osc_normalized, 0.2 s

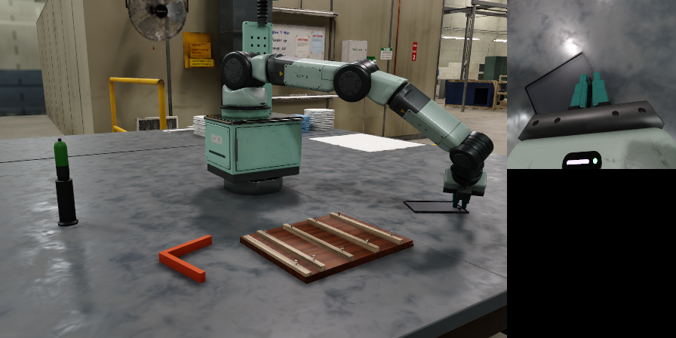R 492 379 25, -40 52 -75, 80 60 0, 11. Camera 1164 -663 371, -85 48 -22, 50 87 0

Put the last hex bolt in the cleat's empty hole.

[-0.004, -0.007, -0.004, 0.000, 0.000, 0.000, 0.77]
